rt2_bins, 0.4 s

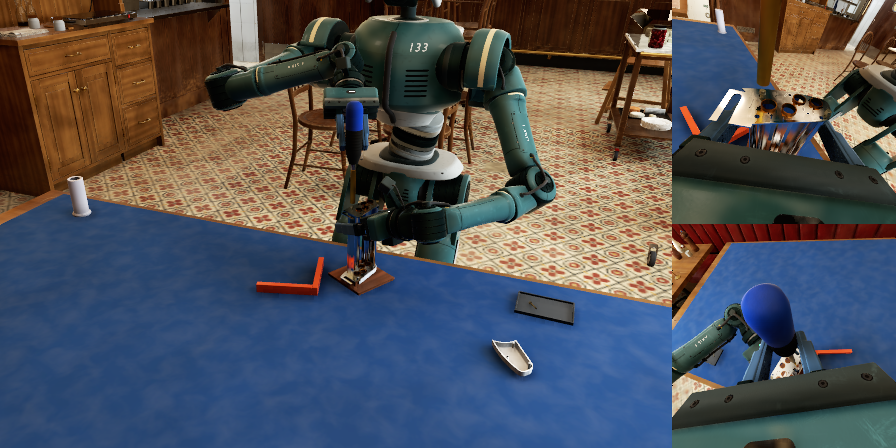R 432 36 318, 67 38 -64, 50 -87 0, 34. L 406 47 136, -44 -83 -34, -89 46 1, 100. Base. Camera 1423 456 670, -81 -37 -44, -42 91 1

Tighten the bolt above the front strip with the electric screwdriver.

0 127 127 125 128 128 128 255 128 128 128 128 128 128 23 128 128 128
